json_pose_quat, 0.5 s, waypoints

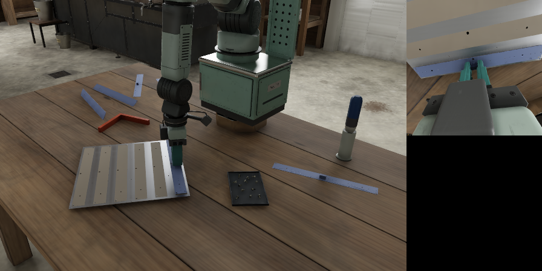R 379 60 27, 1 0 -100, -59 -81 0, 17. Camera 975 748 609, -63 -61 -48, -70 72 0
{"arm": {"position": [0.379, 0.060, 0.027], "rotation": [0.000, 0.951, -0.310, 0.003], "gripper": 0.017}}

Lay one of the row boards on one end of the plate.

{"arm": {"position": [0.379, 0.060, 0.024], "rotation": [0.000, 0.951, -0.310, 0.004], "gripper": 0.000}}
